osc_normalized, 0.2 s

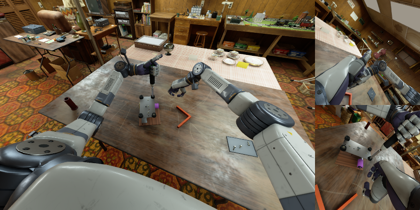R 630 107 155, 0 0 -100, -8 100 0, 7, tips 17 32 106, 18 63 108, 7 44 74, -10 40 66, -21 39 59. L 601 199 332, -26 -96 -4, -96 27 -5, 0, tips 65 -95 79, 22 -35 62, 5 -31 63, -11 -29 62, -28 -40 72. Base. Head 22 49. Camera 122 29 653, 60 24 -76, 37 -93 0

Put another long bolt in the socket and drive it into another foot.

[0.000, 0.000, 0.000, 0.000, 0.000, 0.000, 0.86, 0.000, 0.000, 0.000, 0.000, 0.000, 0.000, 0.000, 0.000, 0.000, 0.000, 0.000, 0.000, 0.000, 0.000, 0.000, 0.016, 0.007, -0.001, 0.000, 0.000, 0.000, 1.00, 0.000, 0.000, 0.000, 0.000, 0.000, 0.000, 0.000, 0.000, 0.000, 0.000, 0.000, 0.000, 0.000, 0.000, 0.000, 0.000, 0.000, 0.000, 0.000, 0.000]
